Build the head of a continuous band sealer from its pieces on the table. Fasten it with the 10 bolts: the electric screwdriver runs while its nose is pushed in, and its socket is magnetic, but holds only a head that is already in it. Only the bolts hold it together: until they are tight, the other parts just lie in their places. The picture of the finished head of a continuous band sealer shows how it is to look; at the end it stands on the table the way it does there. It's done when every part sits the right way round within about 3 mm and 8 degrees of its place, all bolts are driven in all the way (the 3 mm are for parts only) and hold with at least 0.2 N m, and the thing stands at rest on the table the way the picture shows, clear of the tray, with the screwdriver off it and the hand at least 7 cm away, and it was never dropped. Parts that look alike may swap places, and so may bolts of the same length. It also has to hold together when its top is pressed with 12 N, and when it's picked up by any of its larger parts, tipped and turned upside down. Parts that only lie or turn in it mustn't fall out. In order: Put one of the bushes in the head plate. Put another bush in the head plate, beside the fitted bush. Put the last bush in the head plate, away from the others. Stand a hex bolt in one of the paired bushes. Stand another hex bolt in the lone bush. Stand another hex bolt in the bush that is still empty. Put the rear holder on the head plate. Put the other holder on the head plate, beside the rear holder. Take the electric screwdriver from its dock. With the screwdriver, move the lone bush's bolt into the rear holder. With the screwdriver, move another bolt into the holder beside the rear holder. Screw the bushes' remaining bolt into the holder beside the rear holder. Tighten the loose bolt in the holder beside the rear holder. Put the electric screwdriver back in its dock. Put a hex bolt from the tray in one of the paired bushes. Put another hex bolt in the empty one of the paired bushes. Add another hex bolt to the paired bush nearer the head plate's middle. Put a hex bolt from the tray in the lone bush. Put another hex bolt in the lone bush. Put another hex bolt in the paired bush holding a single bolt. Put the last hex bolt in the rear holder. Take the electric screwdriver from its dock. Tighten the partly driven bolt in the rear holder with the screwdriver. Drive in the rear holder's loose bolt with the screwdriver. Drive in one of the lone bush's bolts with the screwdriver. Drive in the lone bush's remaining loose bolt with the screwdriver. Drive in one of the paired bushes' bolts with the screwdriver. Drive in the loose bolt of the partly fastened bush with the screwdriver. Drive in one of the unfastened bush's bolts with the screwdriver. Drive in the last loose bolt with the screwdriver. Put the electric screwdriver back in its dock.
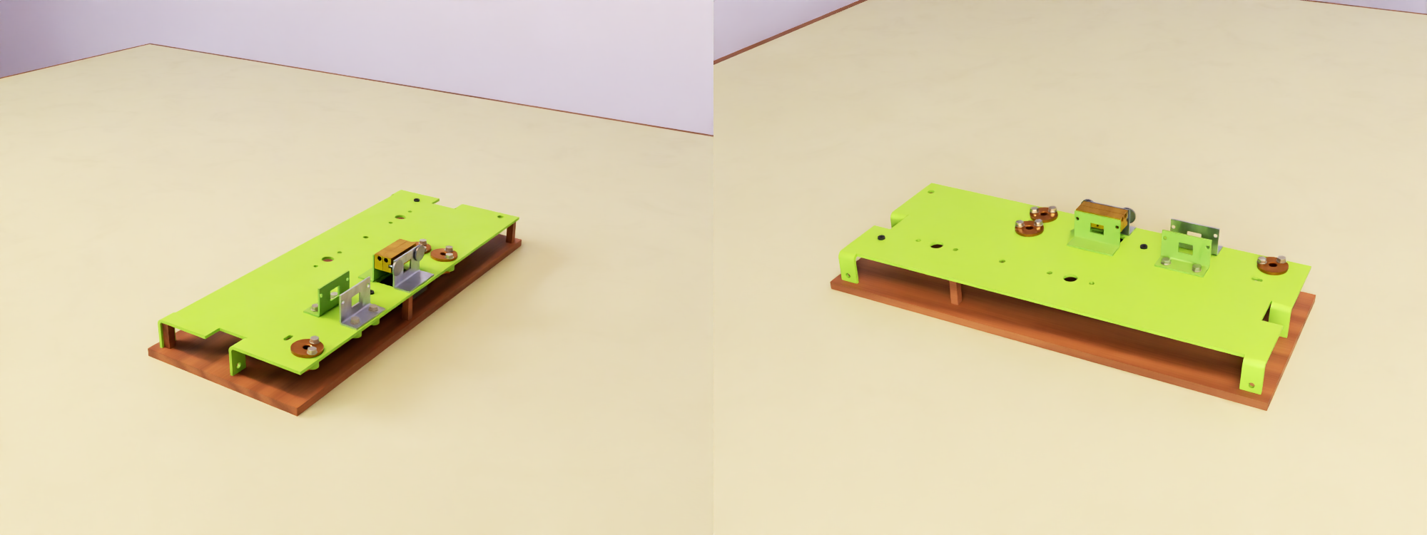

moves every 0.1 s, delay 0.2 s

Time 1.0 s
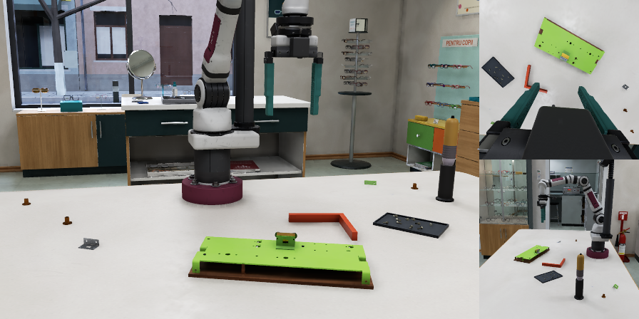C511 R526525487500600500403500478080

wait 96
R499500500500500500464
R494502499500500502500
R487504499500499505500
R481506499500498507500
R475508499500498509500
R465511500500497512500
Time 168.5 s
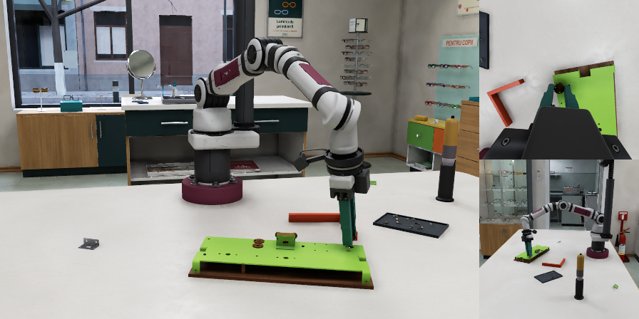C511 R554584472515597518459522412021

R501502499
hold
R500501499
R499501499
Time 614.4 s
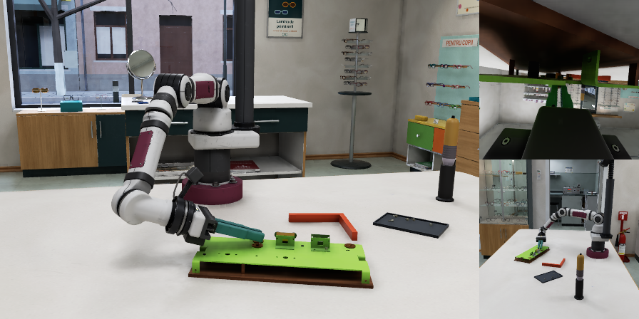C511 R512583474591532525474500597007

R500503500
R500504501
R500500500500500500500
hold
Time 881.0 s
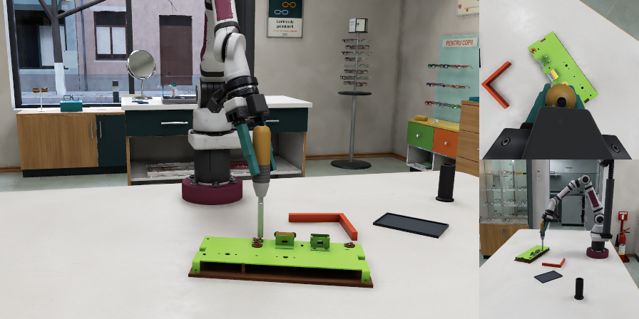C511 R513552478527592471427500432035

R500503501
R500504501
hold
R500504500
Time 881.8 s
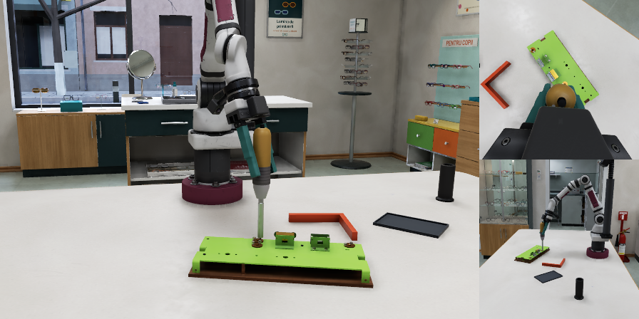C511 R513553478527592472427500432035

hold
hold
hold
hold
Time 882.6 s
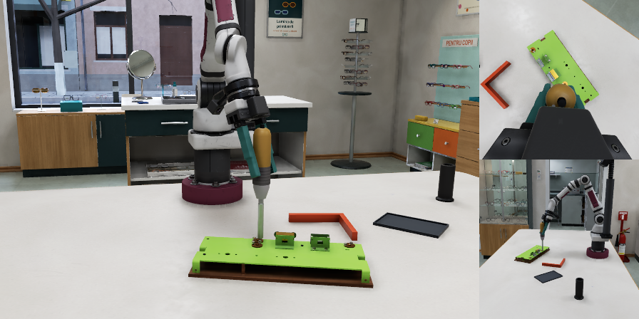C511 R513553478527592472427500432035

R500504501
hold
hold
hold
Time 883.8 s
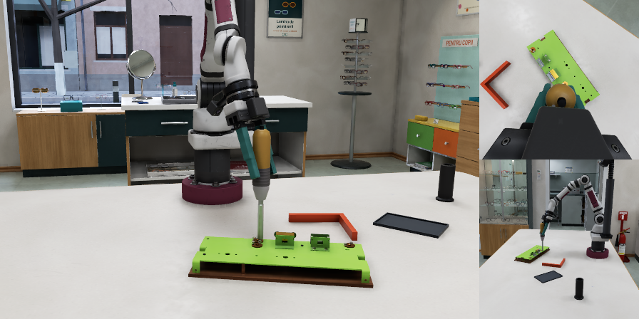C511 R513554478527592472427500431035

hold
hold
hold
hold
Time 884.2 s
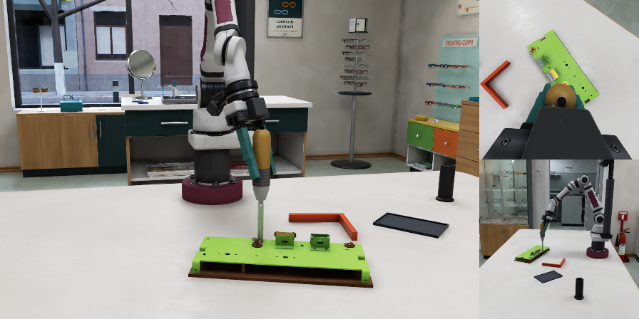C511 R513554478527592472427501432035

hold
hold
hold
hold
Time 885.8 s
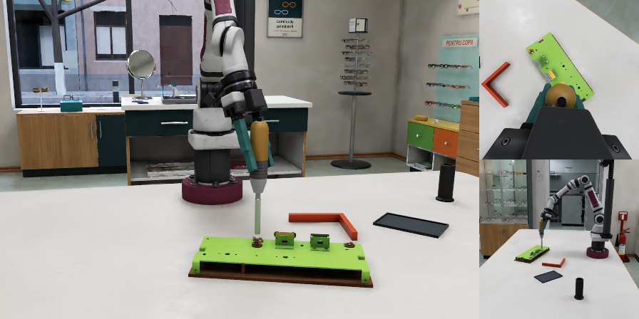C511 R511550476526592472427500432035

hold
R499500499
hold
hold
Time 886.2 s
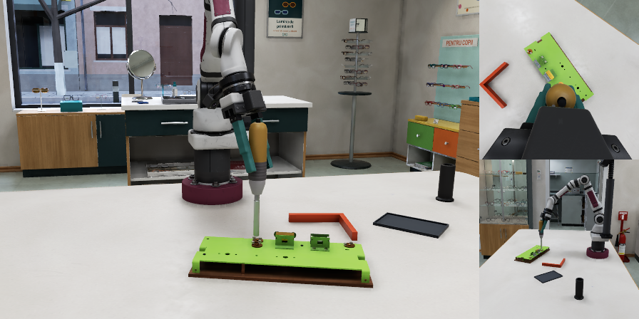C511 R511550475526592472427500432035

hold
hold
hold
hold
hold
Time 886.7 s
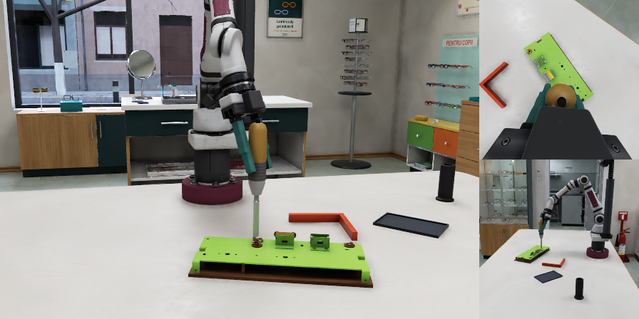C511 R511550475526592472427500432035

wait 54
R499500502
R498501504
R498501505
R498500505
R499500503
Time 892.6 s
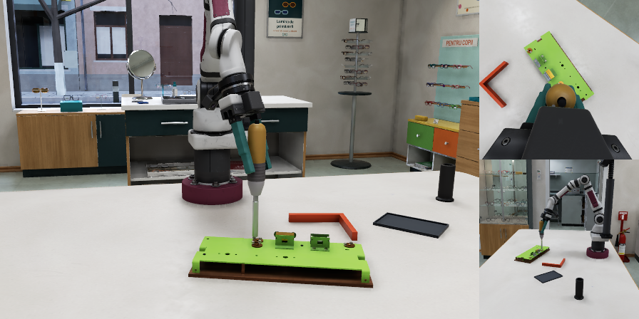C511 R510551476526592472427500432035

R499501501
R500502500
R500502501
R500502501
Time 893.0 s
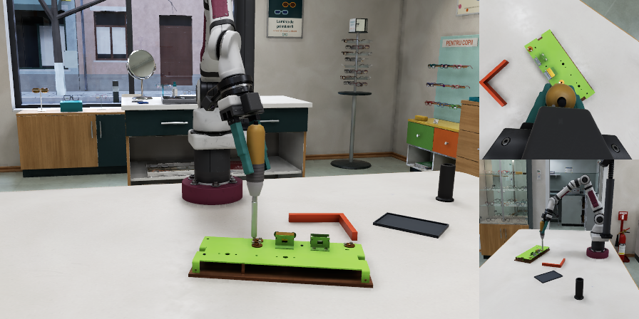C511 R510552477526592472427500432035

R500502501
R500502500
hold
R500503500
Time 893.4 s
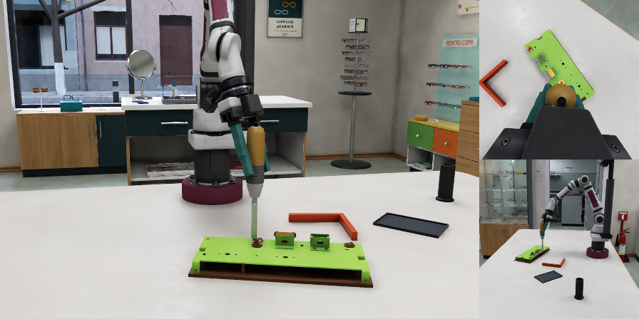C511 R510552477526592472427500432035

R500504501
hold
hold
R500503500
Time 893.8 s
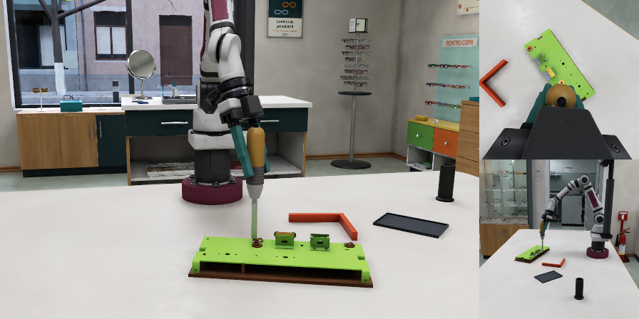C511 R510553477526592472427500432035

R500504501
hold
hold
hold
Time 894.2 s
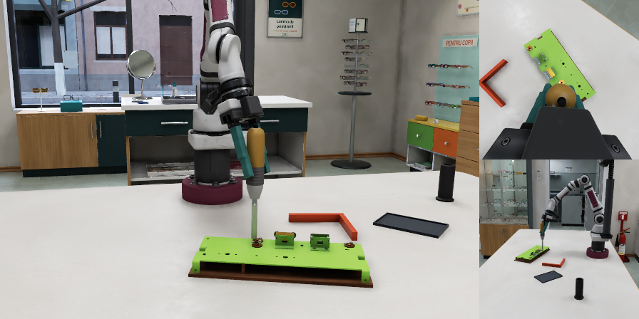C511 R510553477526592472427500432035

hold
hold
hold
hold
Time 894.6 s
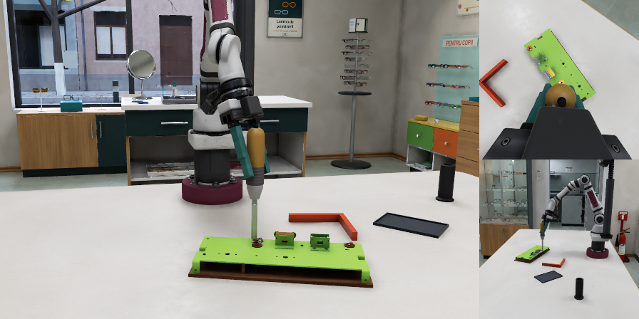C511 R510553477526592472427500432035

hold
hold
hold
hold
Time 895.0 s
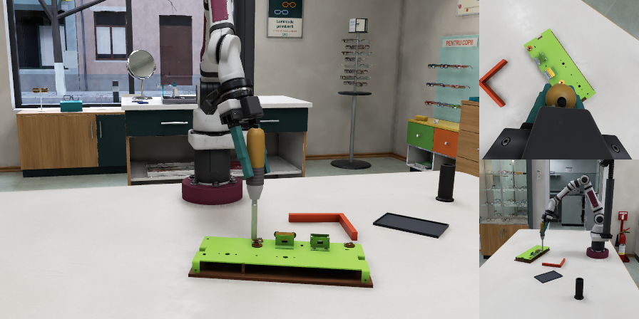C511 R510553477526592472427500432035

hold
hold
hold
hold
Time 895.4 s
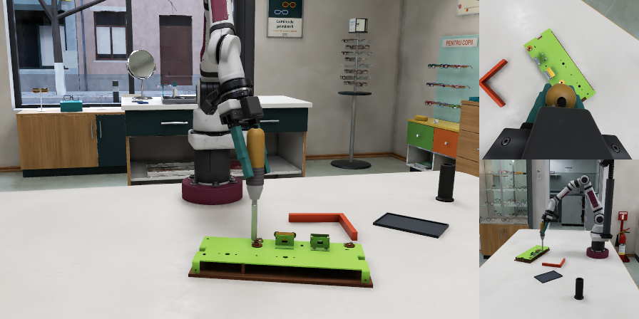C511 R510553477526592472427500432035

hold
hold
hold
hold
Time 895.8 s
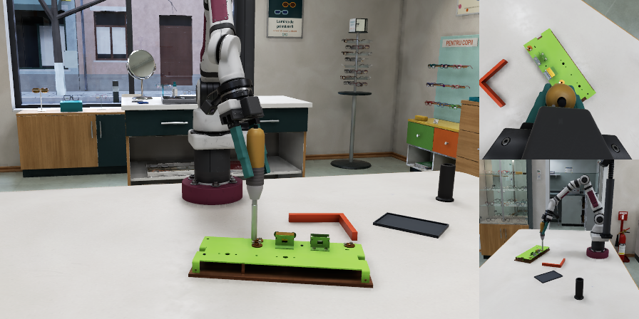C511 R510553477526592472427500432035

hold
R501501500
R501500500
hold
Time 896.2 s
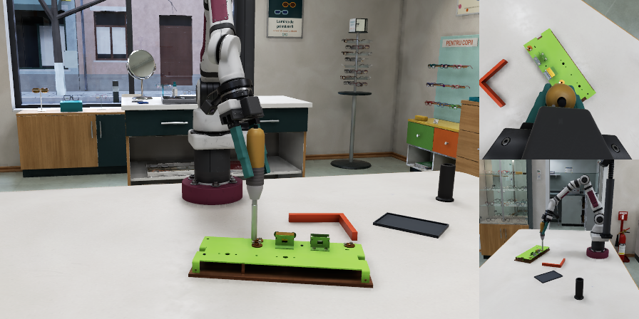C511 R510553477526592472427500432035

hold
R501502500
R501502499
hold
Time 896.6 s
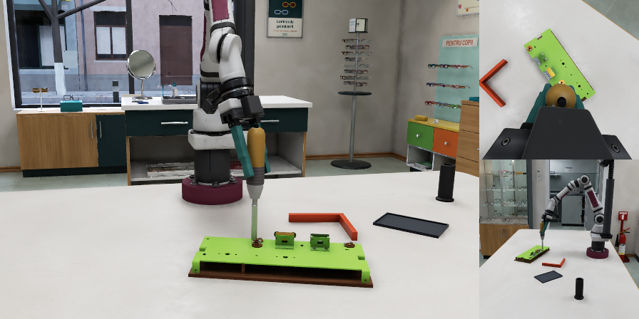C511 R510553477526592472427500432035

hold
R501502500
R500502500
hold
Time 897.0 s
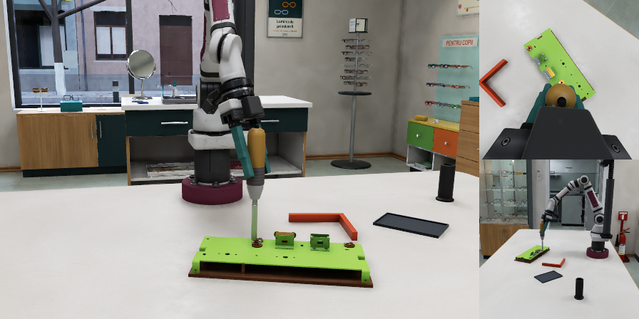C511 R510553477526593472427500432035

R500501501
R500501501
R499501500
R499502499
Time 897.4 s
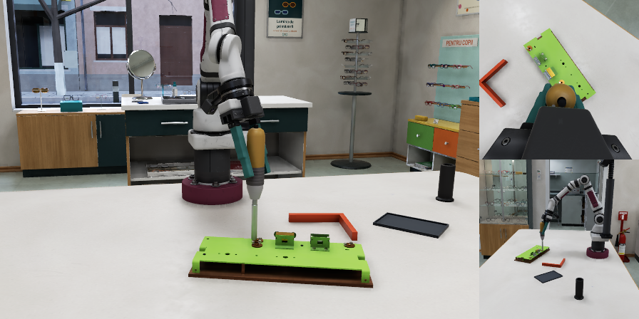C511 R510553477526592472427500432035

hold
R500502499
R501502499
hold
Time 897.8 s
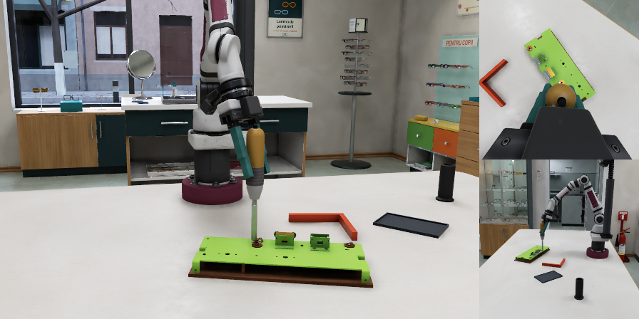C511 R510553477526592472427501432035

R501503500
hold
hold
hold
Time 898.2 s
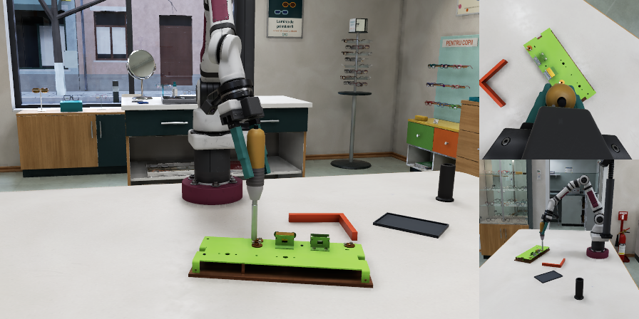C511 R510554477526593472427500432035

hold
hold
hold
hold
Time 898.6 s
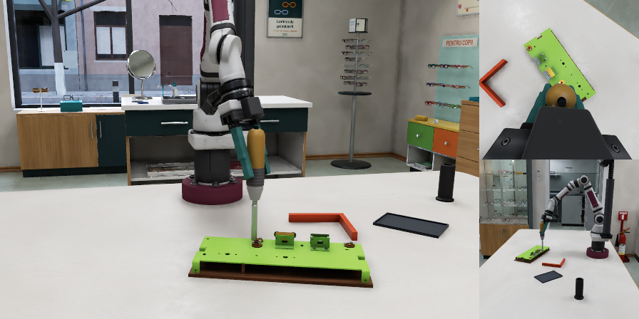C511 R510554477526593472427500432035

hold
hold
hold
hold
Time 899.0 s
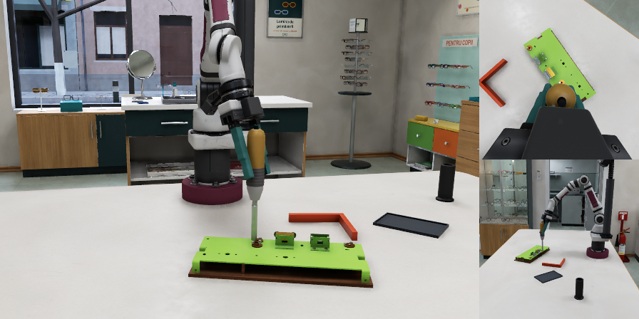C511 R510554477526593473427500431035

R500503499
hold
R500503500
hold
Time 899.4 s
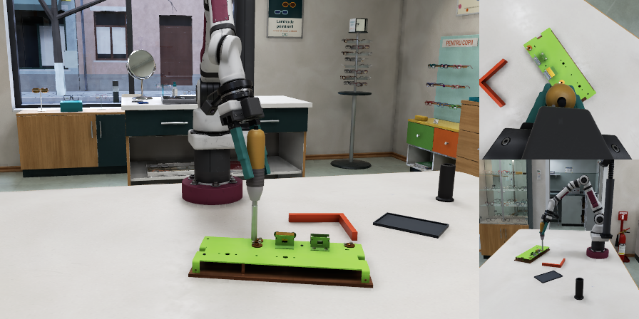C511 R510554477526593473427500432035

hold
hold
R500503500
hold
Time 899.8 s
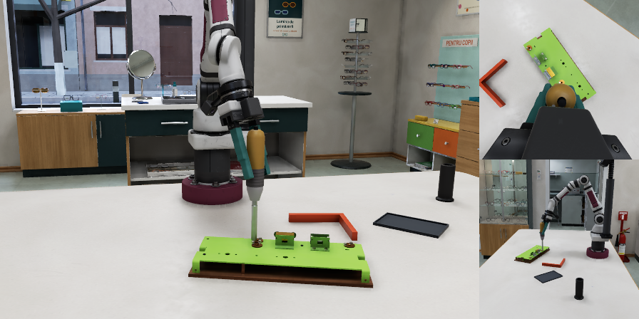C511 R510554477526592472427500432035

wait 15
R500502500
R500501500
R500500500
R500498500
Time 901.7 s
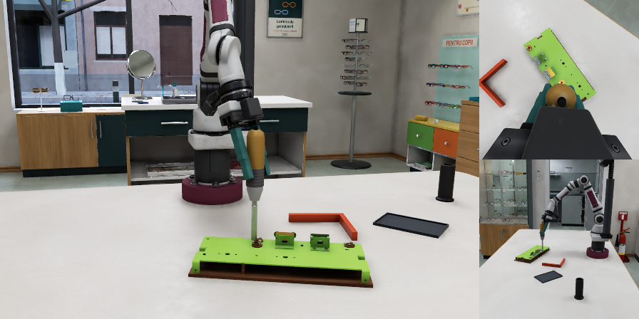C511 R510554477526592472427500432035

R500496500
R501493499
R504486494
R508482489
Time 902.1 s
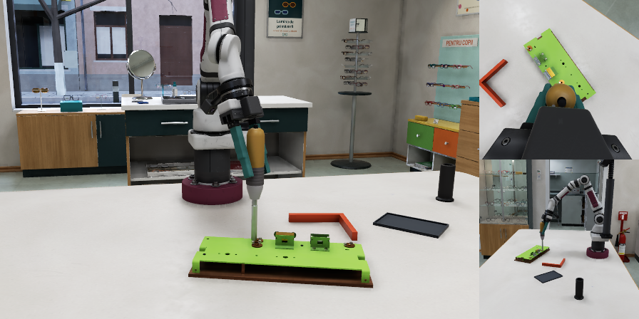C511 R510553477526592472427500432035

R509486487
R508492488
R505499492499500499500
R503504496
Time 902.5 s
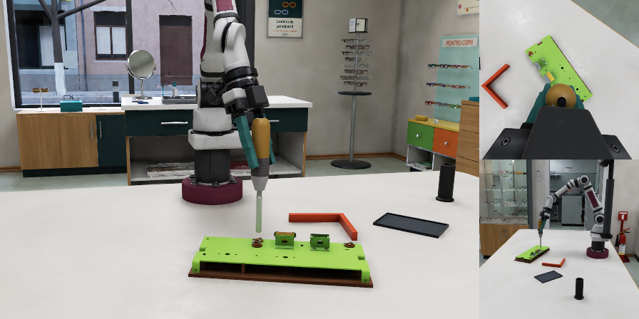C511 R513547473526593473427500432035

R501506498
R501505499
R500503499
R500502500
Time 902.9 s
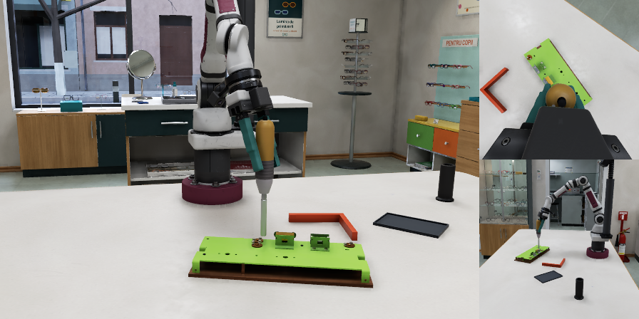C511 R514549471527592472427500432035

R499501500
R499501500
hold
hold
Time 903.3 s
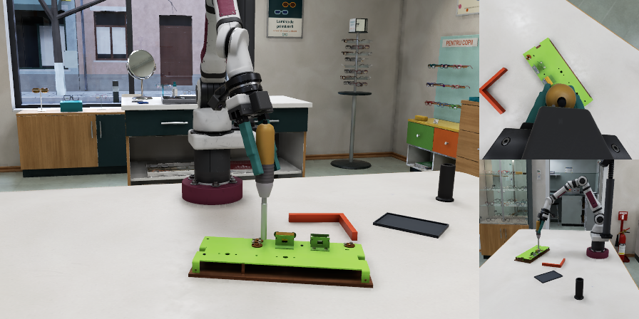C511 R514551471527592472427500432035

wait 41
R500499501
R498499503
R497499504
R496500504
